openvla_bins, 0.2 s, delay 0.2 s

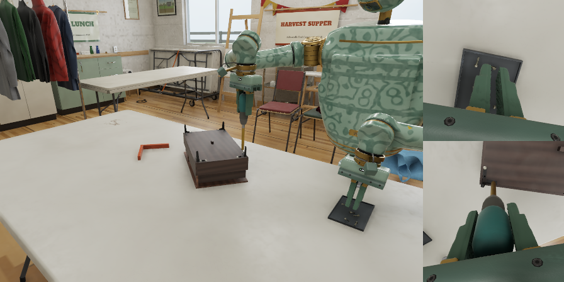R 111 -104 959, 0 93 36, -56 -30 78, 34. L 388 172 776, -15 94 30, -78 -30 55, 9. Base. Camera 515, -1 -93 -36

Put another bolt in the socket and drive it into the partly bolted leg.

128 128 128 128 128 128 0 129 138 131 126 131 129 22 128 128 128
